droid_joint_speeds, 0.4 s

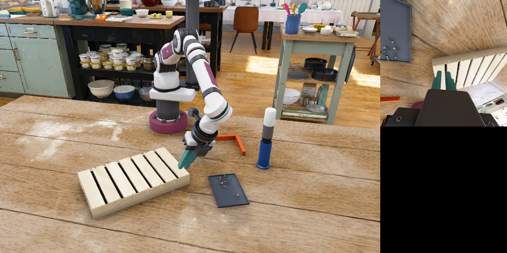R joints -32 57 65 -45 97 -25, 399 174 848, -18 -42 -89, 56 -78 26, 10. Camera 1113 360 1376, -86 -20 -47, -23 97 0

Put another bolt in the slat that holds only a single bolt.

[-0.23, -0.01, -0.02, 0.55, -0.68, 1.02, 0.87]
